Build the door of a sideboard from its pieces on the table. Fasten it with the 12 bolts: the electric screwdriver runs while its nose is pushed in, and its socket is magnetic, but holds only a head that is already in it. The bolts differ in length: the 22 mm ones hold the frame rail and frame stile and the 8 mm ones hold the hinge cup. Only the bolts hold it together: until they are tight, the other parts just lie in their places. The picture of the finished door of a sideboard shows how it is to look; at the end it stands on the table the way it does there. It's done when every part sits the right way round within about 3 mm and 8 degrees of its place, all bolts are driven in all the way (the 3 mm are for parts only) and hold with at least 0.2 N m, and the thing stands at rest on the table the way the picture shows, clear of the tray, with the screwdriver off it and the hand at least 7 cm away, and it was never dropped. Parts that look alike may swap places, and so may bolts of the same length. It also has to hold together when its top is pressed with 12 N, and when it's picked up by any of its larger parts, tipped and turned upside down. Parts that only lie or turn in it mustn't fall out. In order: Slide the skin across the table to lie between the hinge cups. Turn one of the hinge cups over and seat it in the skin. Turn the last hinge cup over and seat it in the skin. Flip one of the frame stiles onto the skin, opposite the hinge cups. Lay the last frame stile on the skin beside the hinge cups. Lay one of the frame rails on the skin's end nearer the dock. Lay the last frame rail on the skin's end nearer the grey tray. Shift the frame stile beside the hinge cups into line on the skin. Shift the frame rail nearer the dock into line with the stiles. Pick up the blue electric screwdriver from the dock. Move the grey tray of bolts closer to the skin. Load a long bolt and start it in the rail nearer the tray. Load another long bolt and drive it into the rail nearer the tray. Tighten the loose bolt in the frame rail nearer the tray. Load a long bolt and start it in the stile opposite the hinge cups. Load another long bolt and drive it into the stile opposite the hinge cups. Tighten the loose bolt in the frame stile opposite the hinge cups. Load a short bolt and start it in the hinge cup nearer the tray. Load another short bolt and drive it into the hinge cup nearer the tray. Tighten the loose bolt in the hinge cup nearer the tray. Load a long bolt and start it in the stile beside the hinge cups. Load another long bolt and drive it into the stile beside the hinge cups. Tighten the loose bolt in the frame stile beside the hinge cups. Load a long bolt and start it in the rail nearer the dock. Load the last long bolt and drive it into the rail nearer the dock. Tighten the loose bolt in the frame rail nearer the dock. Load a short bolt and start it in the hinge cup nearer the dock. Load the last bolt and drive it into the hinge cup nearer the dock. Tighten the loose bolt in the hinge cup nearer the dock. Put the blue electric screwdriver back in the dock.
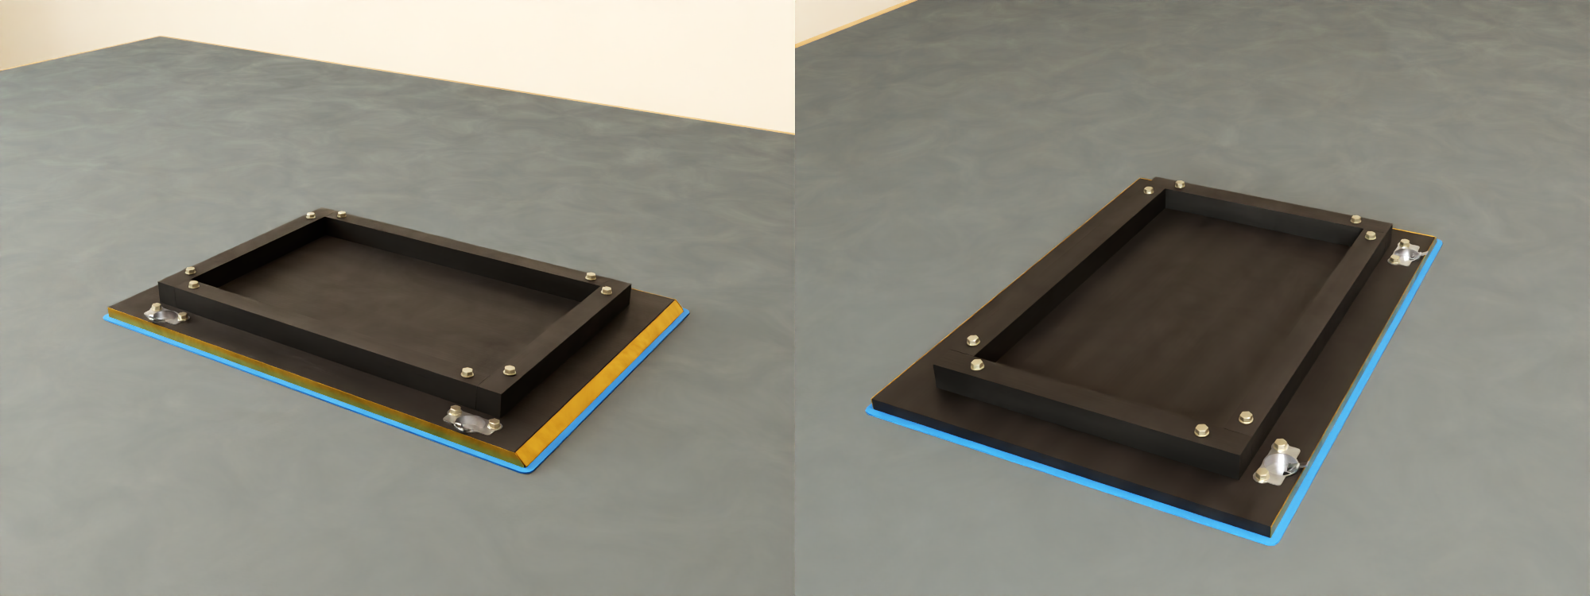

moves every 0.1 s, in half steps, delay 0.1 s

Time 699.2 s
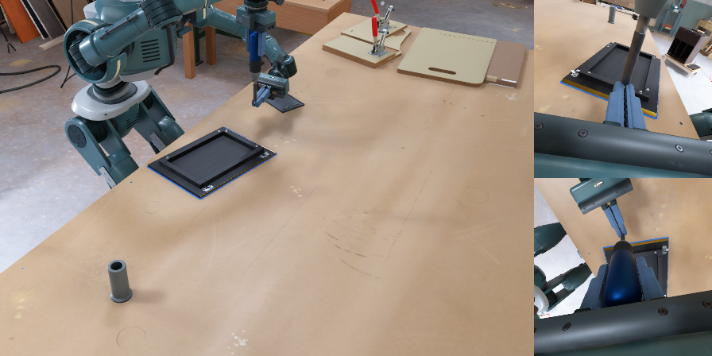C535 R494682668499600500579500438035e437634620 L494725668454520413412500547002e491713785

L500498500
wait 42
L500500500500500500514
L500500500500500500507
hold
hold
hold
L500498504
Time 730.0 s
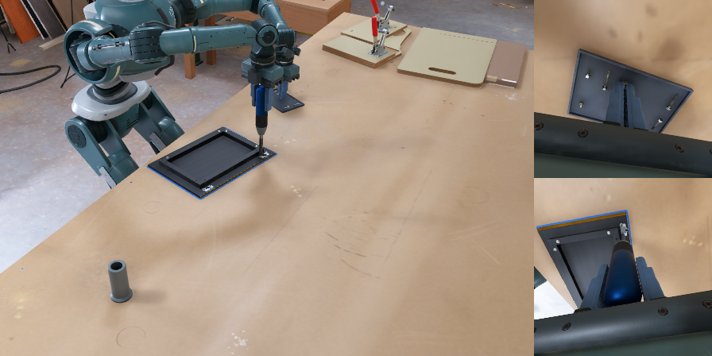C535 R500705626500600499579500438035e431649598 L517748722500600500569500428002e495686794

hold
hold
hold
hold
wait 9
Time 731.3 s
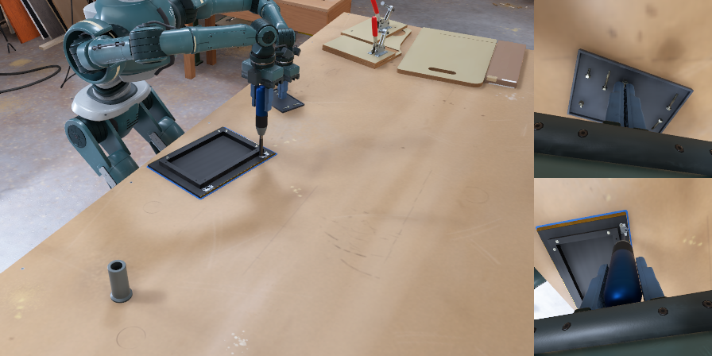C535 R500705626500600499579500438035e431649598 L517748722500600500569500428002e495686794

hold
hold
hold
hold
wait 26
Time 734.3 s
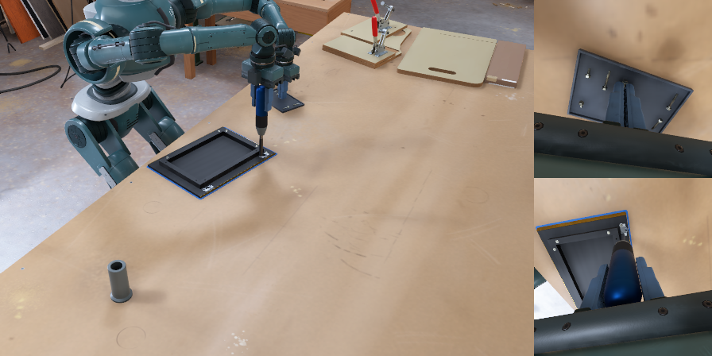C535 R500705626500600499579500438035e431649598 L517748722500600500569500428002e495686794

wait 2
L500498500
R500502500 L500492500
R500506500 L500482500
R500510500 L500472500
R500510500 L500464496498504496500
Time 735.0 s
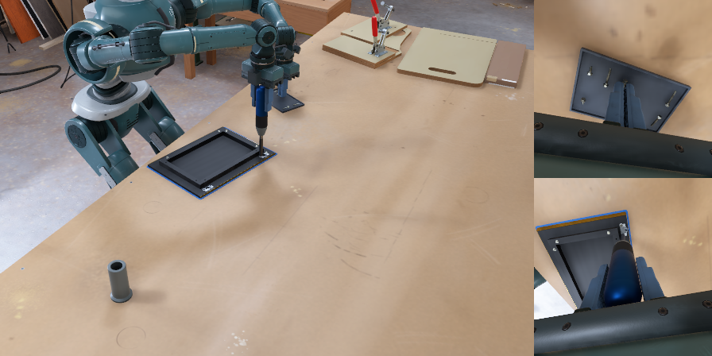C535 R500706626500600499579500438035e431649598 L517744722500600500569500428002e495685794

R500510500 L499456492495508492500
L499448488493514491500
L498442482491518487500
L498438480488520485500
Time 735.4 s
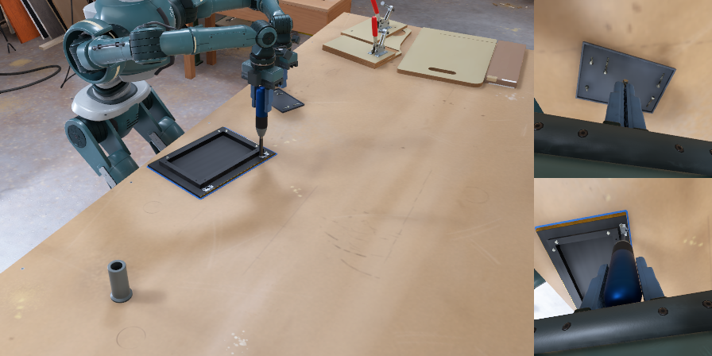C535 R500706626500600499579500438035e431649598 L517733720507600494562491422002e494682796

L498436480486520483500
L498438478486520483500e493478509
L498438476488520485500
L498436478488522485500
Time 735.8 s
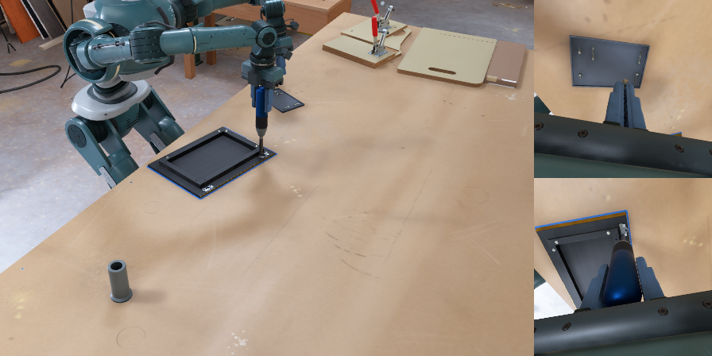C535 R500706626500600499579500438035e431648598 L516719715518597483547476415002e493678798

L496438478488522483500
L498436478486520483500
L498436478486520485500
L498436478488520485500
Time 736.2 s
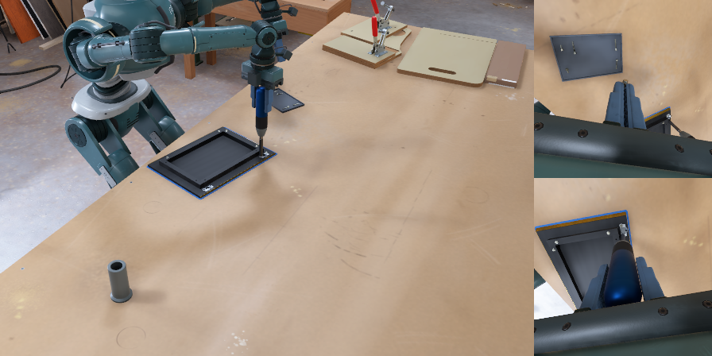C535 R500706626500600499579500438035e431648598 L515705710526592470530463412002e492676799

L496436478488520483500
L494434479486522483500
L494434481486522483500
R500504500 L496436478488520483500
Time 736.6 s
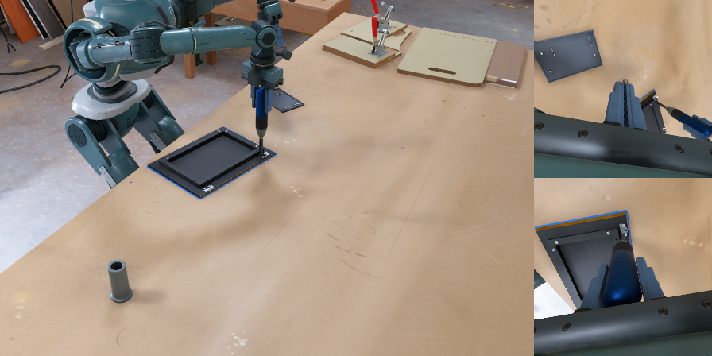C535 R500706626500600499579500438035e431648598 L514691706531585458511453413002e492673799

R500502500 L496440476488520483500
R500500500 L494448477486522483500
R500500500 L494460477486524481500
L493474475484526482500
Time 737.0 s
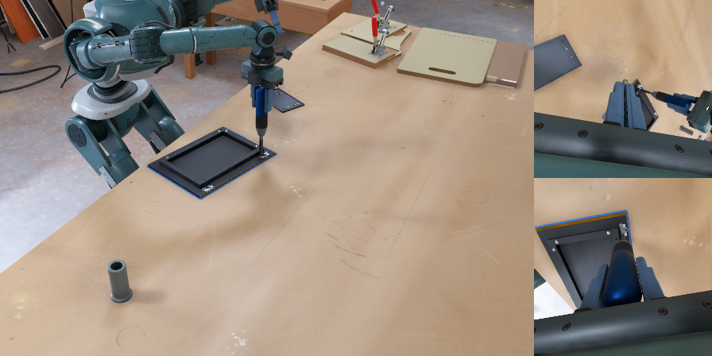C535 R500706626500600499579500438035e431648598 L512679701534576445490445417002e492672799

L491486473484526480500
L491492473484526480500
L491492473484526480500
L491492473484526480500
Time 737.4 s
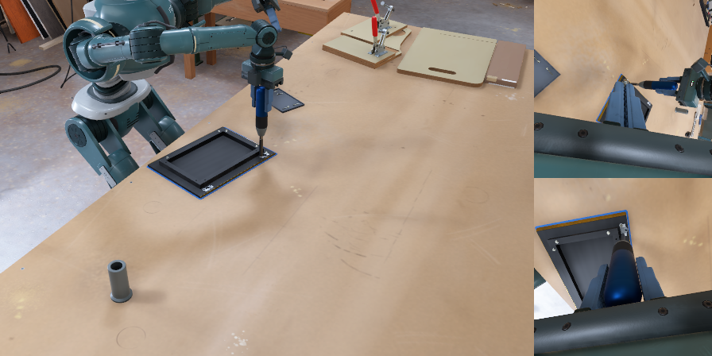C535 R500706626500600499579500438035e431648598 L510677695532564430465439429002e489674802

L489492473484528478500
L489490475482528478500
L489490475482526480500
L487492475484526480500
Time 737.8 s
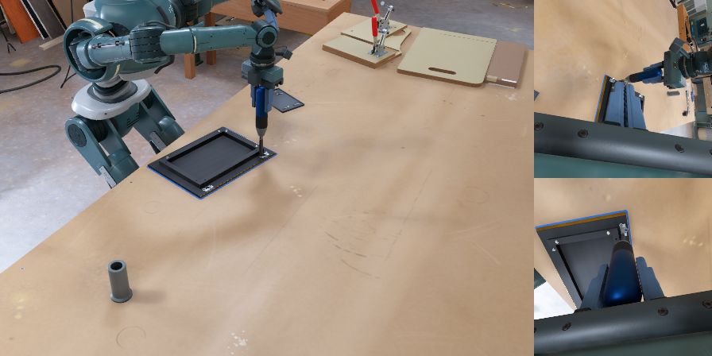C535 R500706626500600499579500438035e431648598 L508675690526549417443439446002e486676805

L487492473484528480500
L487496475484528480500
L487500475484526480500
L488512477484524480500
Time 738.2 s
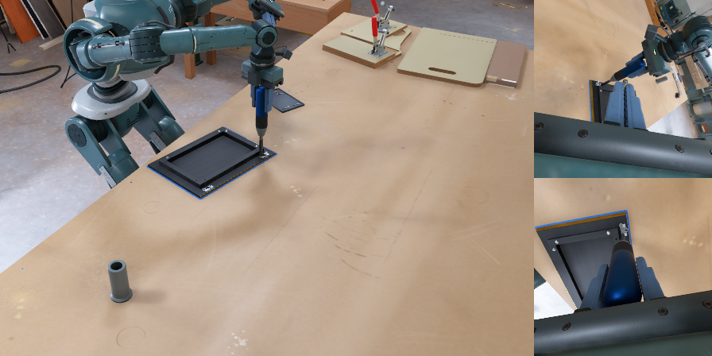C535 R500706626500600499579500438035e431648598 L505674684514536408424444467002e485678806

L488528477486524479500
L490544479486524481500
L490554479486524481500e502518498
L488558481486522481500
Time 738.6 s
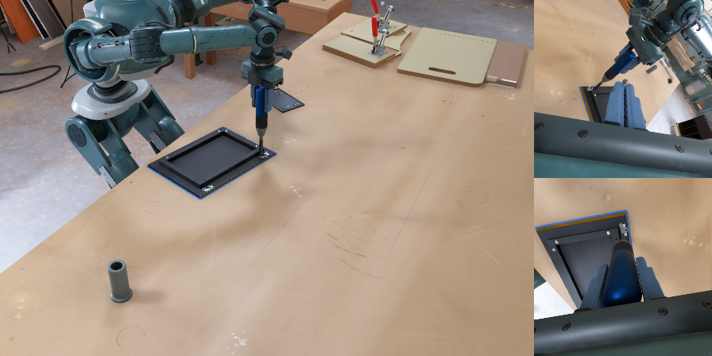C535 R500706626500600499579500438035e431648598 L502682680501524403413453487002e485682805

L486560481486522481500
L486560481486522481500
L488560481486524481500
L488560481488524481500
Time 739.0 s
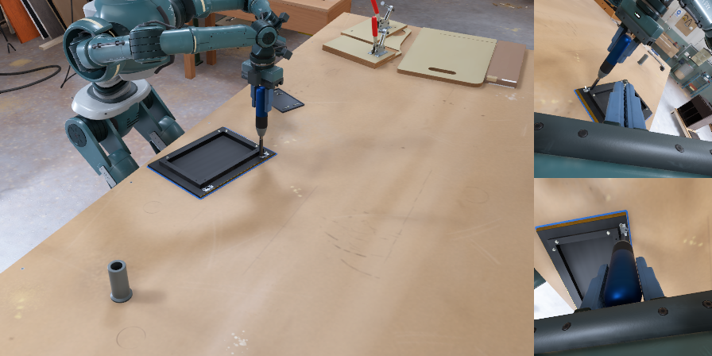C535 R500706626500600499579500438035e431648598 L499695676487515402407464507002e487692802

L488560481488522479500
L486558481486522479500
L486560483486524481500e501564466
L488560483486524481500
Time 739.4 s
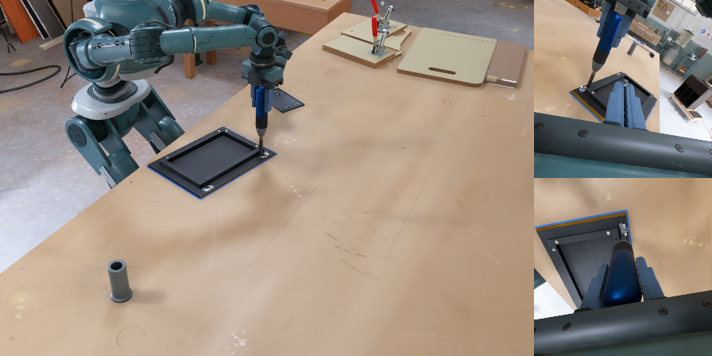C535 R500706626500600499579500438035e431648598 L496709672472508404406479526002e487707795

L488560483486522481500
L488560483488520481500
L488558485488520483500
L491546489491516487500
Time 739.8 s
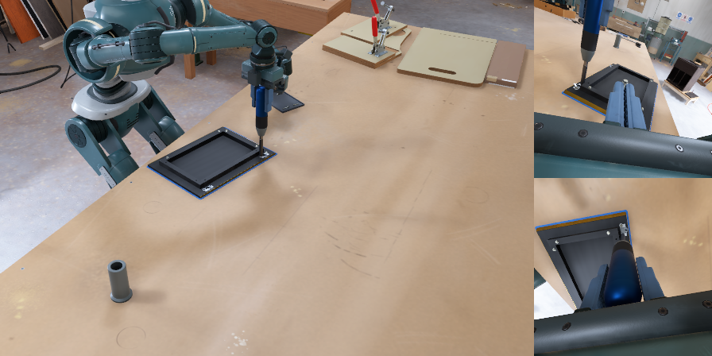C535 R500706626500600499579500438035e431649598 L494721668458503409409495542002e486719786

L493532493495512490500
L497516494
L500504498500502498500
L500500500
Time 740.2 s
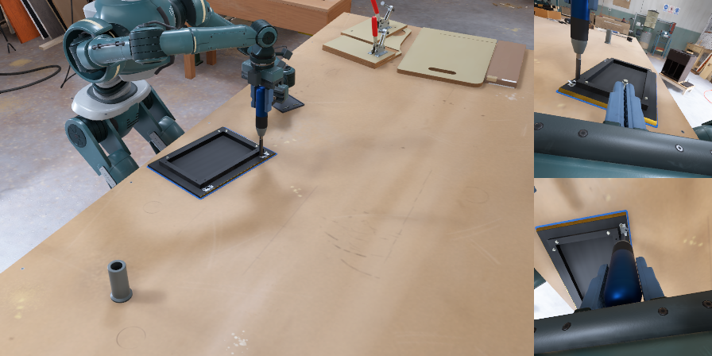C535 R500706626500600499579500438035e431649598 L493726667453503412412500547002e486722783

hold
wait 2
L500500500500500500508
hold
hold
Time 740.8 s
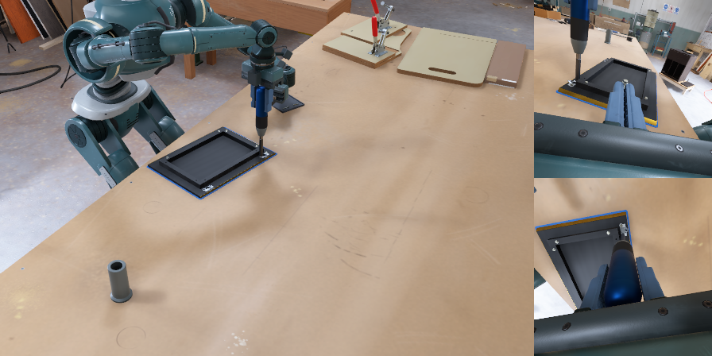C535 R500706626500600499579500438035e431649598 L493726667453503412412500547002e486722783

hold
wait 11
R500504500
R500508500
R500512500
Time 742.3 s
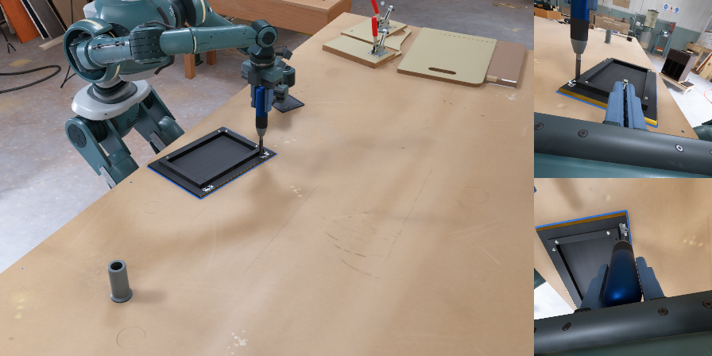C535 R500706626500600499579500438035e431649598 L493726667453503412412500547002e486722783

R500512500
hold
hold
hold
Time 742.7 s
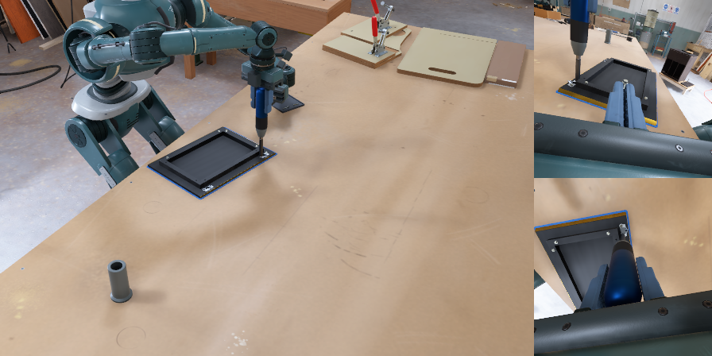C535 R500707626500600499579500438035e431649598 L493726667453503412412500547002e486722783

hold
R500508500
hold
hold
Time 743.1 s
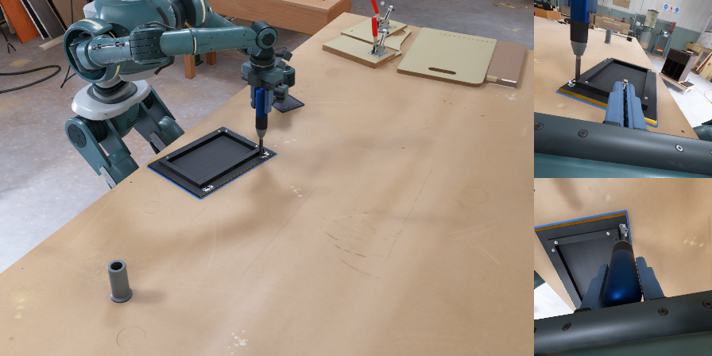C535 R500707626500600499579500438035e431649598 L493726667453503412412500547002e486722783

hold
R500508500
hold
hold
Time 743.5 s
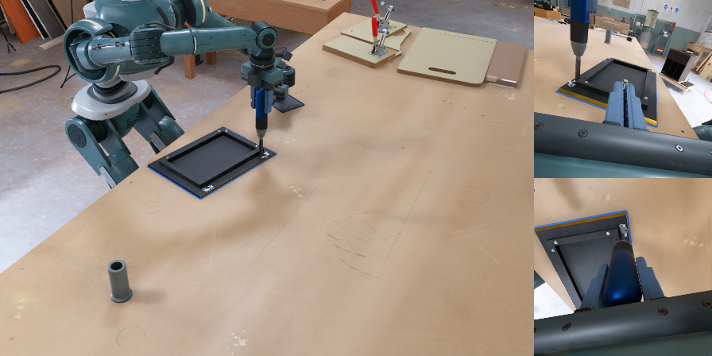C535 R500707626500600499579500438035e431649598 L493726667453503412412500547002e486722783

hold
hold
hold
R500508500
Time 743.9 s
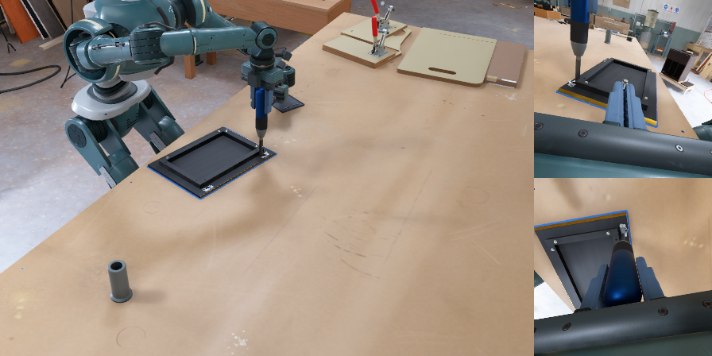C535 R500707626500600499579500439035e431649598 L493726667453503412412500547002e486722783

hold
hold
hold
hold
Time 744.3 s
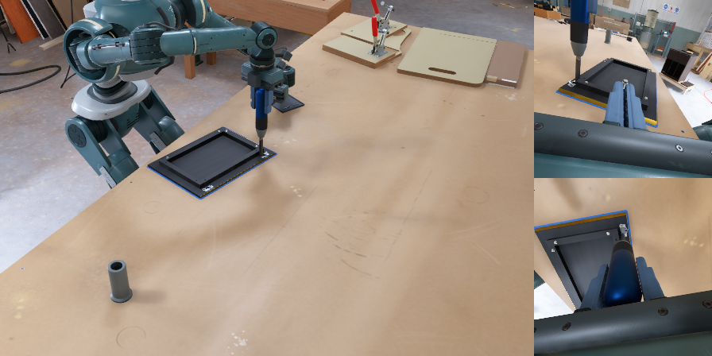C535 R500707626500600499579500438035e431649598 L493726667453503412412500547002e486722783

hold
hold
hold
hold
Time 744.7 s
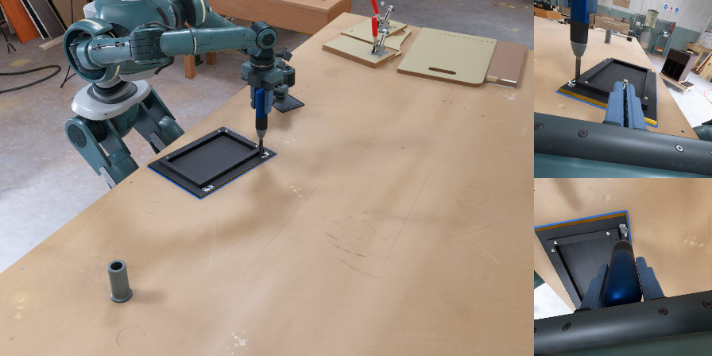C535 R500707626500600499579500438035e431649598 L493726667453503412412500547002e486722783

hold
hold
hold
hold
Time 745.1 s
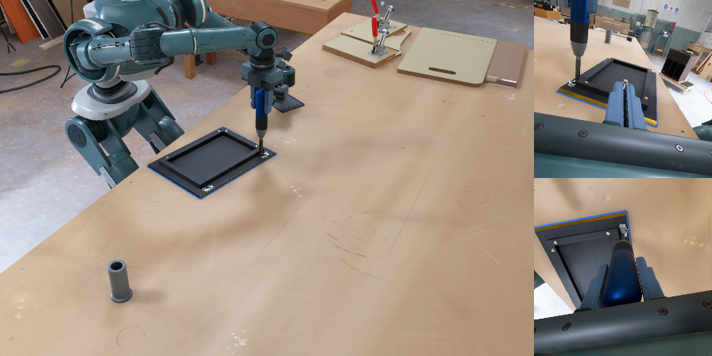C535 R500707626500600499579500438035e431649598 L493726667453503412412500547002e486722783

hold
hold
R500504500
R500498500
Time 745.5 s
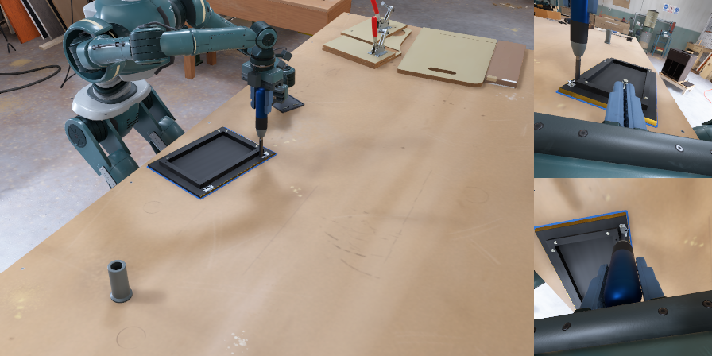C535 R500707626500600499579500438035e431649598 L493726667453503412412500547002e486722783

R500492500
R500480502
R500466502
R503456508
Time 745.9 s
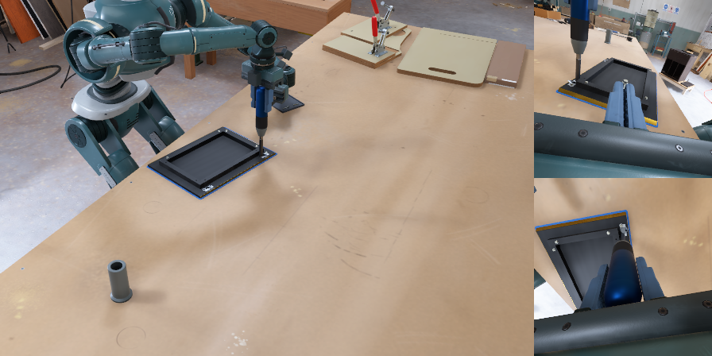C535 R500705626499600499579500438035e431648598 L493726667453503412412500547002e486722783

R509468511
R516488514
R518504516
R514516515
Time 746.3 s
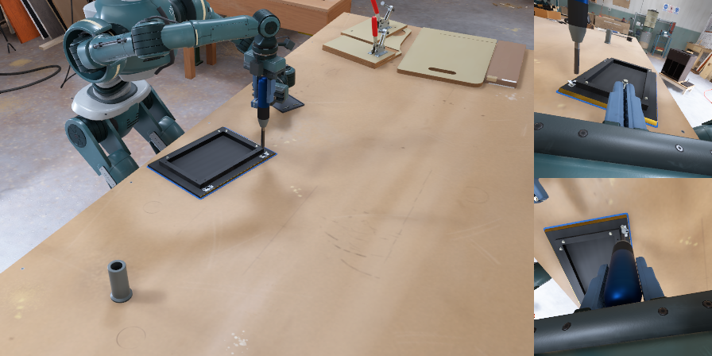C535 R502700629499600499579500438035e433647602 L493726667453503412412500547002e486722783

R509520509
R504520504
R500514502
R500506502
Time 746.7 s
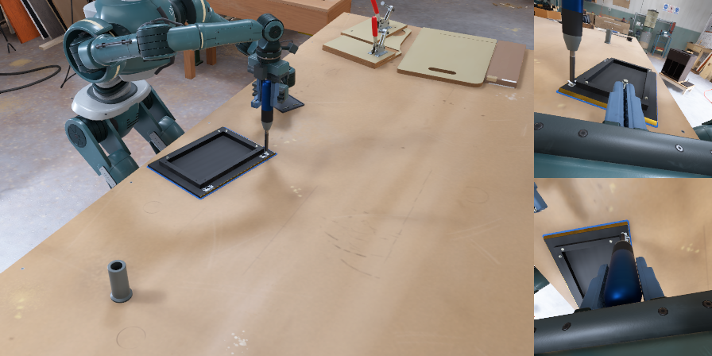C535 R504704630499600499579500438035e435649602 L493726667453503412412500547002e486722783

R500502500
R500504500
R498512500
R498514500
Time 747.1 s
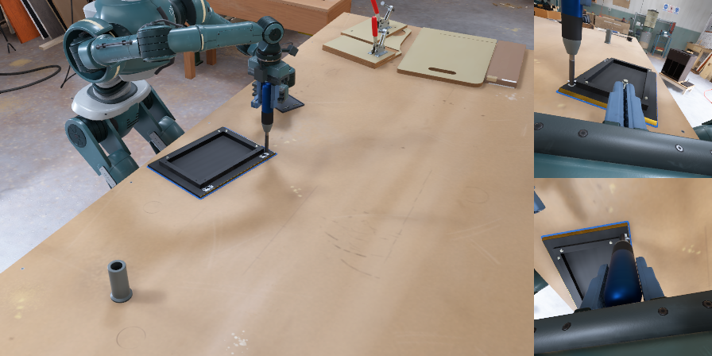C535 R504705631500600499579500438035e435649602 L493726667453503412412500547002e486722783

hold
R500506500
R500500500
R500498500e498494504
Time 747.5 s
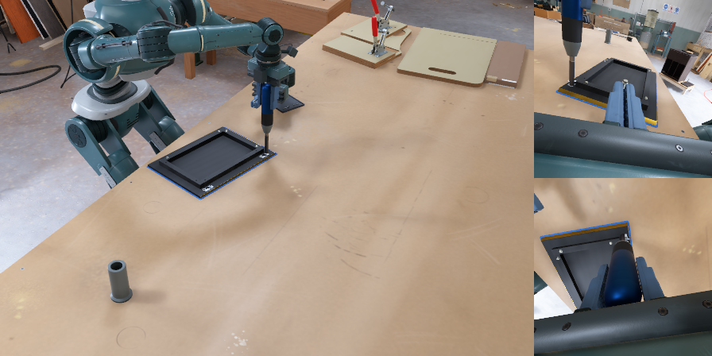C535 R504706631500600499579500438035e435649602 L493726667453503412412500547002e486722783

hold
R500500500
hold
hold
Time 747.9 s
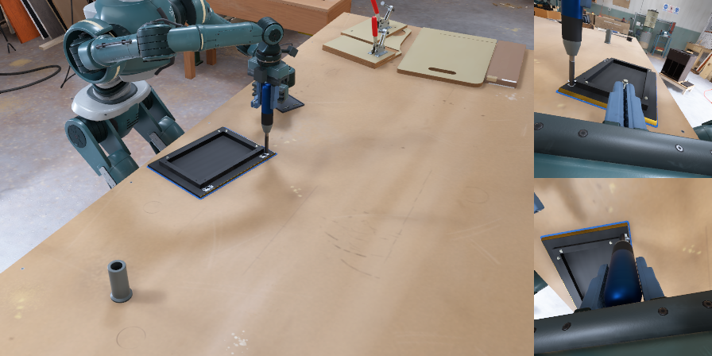C535 R504706631500600499579500438035e435649603 L493726667453503412412500547002e486722783

hold
hold
R500502500
R500506500
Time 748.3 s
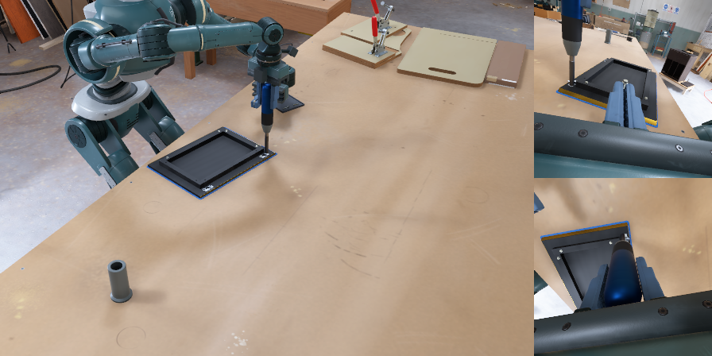C535 R504706630500600499579500438035e435649603 L493726667453503412412500547002e486722783

R500510500
R500512500
R500512500
hold
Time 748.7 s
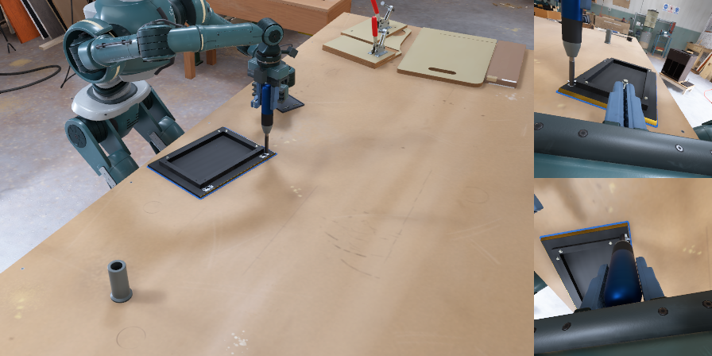C535 R504707631500600499579500438035e435649603 L493726667453503412412500547002e486722783

hold
hold
hold
hold
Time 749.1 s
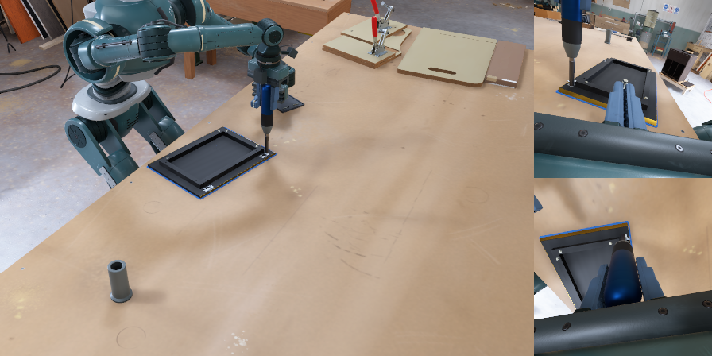C535 R504707631500600499579500438035e435649602 L493726667453503412412500547002e486722783

hold
hold
hold
hold
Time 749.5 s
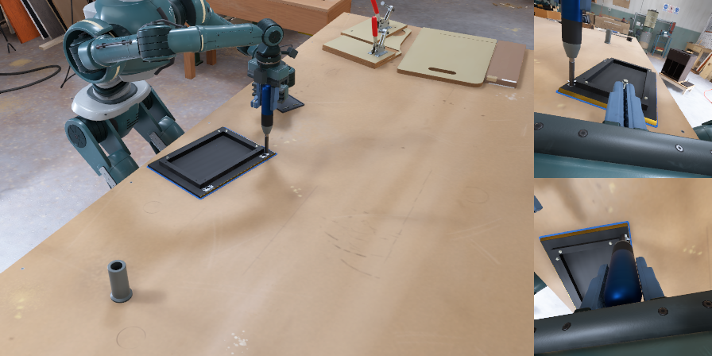C535 R504707631500600499579500438035e435649602 L493726667453503412412500547002e486722783

hold
R500508500
hold
hold
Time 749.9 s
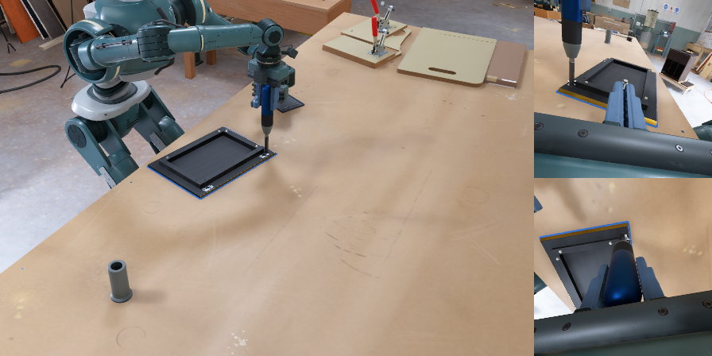C535 R504707631500600499579500438035e435649602 L493726667453503412412500547002e486722783

hold
R500508500
hold
hold
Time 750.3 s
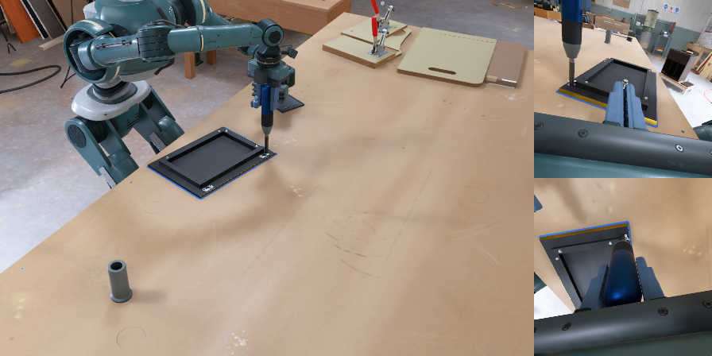C535 R504707631500600499579500438035e435649602 L493726667453503412412500547002e486722783

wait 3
R500508498
hold
hold
R500508500
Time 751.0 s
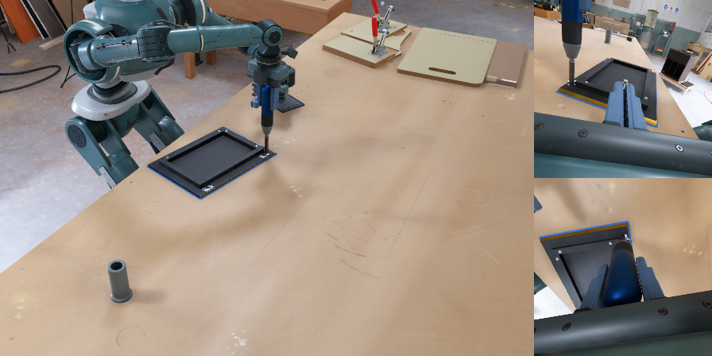C535 R504707630500600499579500438035e435649602 L493726667453503412412500547002e486722783

hold
hold
hold
hold
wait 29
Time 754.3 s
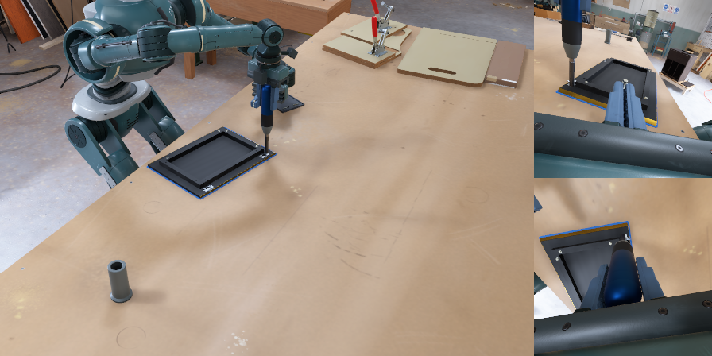C535 R504707630500600499579500438035e435649602 L493726667453503412412500547002e486722783

hold
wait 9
R500506500
R500502500
R500492500
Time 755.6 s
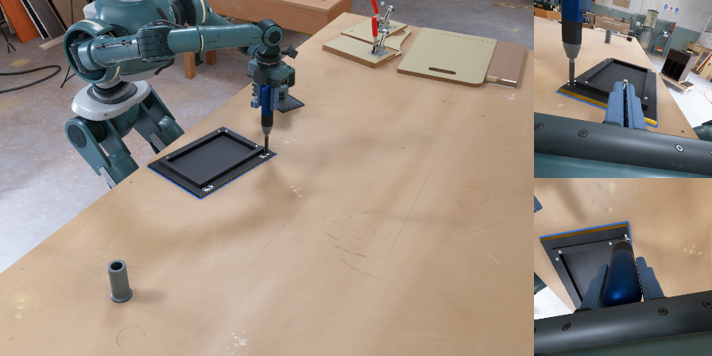C535 R504707630500600499579500438035e435649602 L493726667453503412412500547002e486722783

R498482500
R498468502
R497448508
R494442521
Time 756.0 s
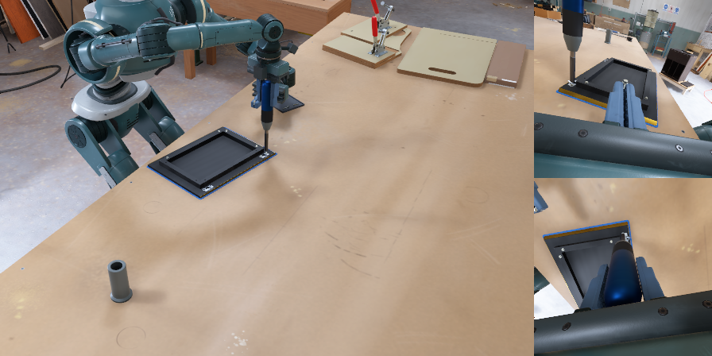C535 R503701631499600499579500438035e434647603 L493726667453503412412500547002e486722783

R492440535
R487438552
R483440568
R478446581
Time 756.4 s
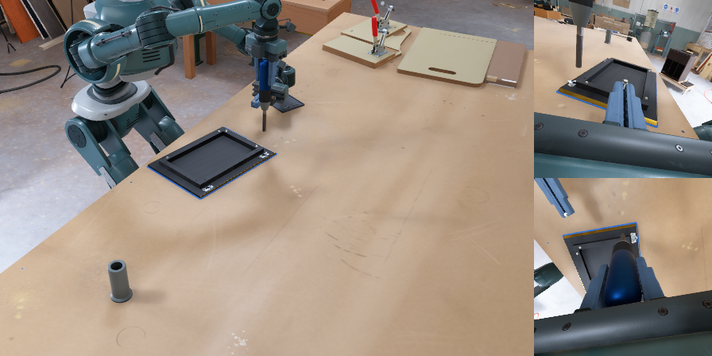C535 R501688642499600499579500438035e434640609 L493726667453503412412500547002e486722783

R477452587
R475460589e504468544 L500500500
R477470585
R479484570
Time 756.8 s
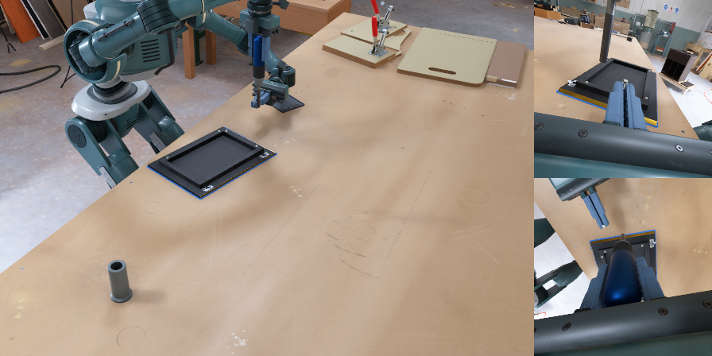C535 R496680660499600499579500438035e435634618 L493726667453503412412500547002e486722783

R485496552
R491504531
R495510515
R498510504 L500498500
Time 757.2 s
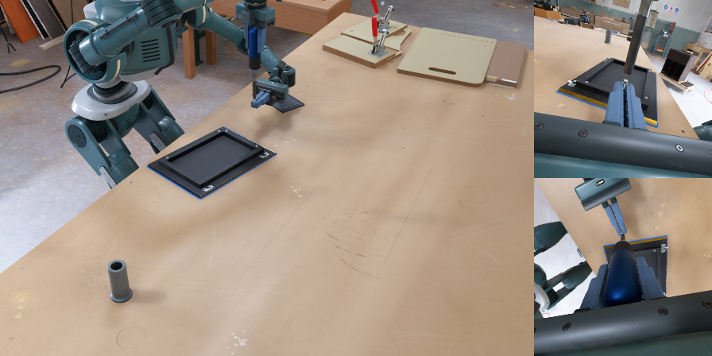C535 R493681668499600499579500438035e436633621 L493726667453503412412500547002e486722783

R502508500
R502504498
R500502498
hold
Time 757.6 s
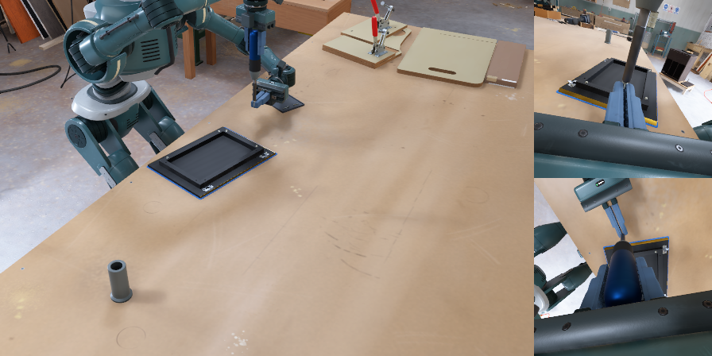C535 R494682668499600499579500438035e437634620 L493726667453503412412500547002e486722783

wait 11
R500500500
R500502500
R500506500
R500510500
R498512500
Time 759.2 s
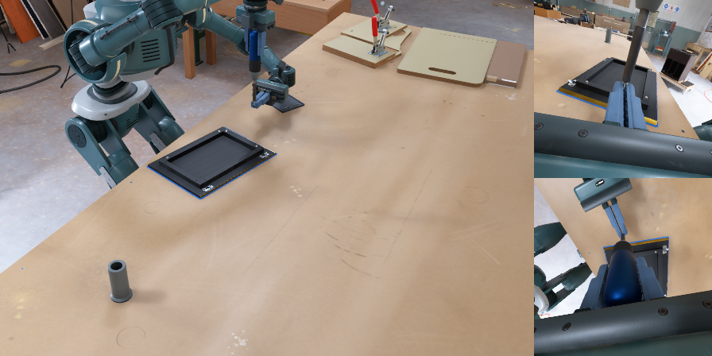C535 R494683668499600499579500438035e437634620 L493726667453503412412500547002e486722783

R498512500
R498510500
hold
hold
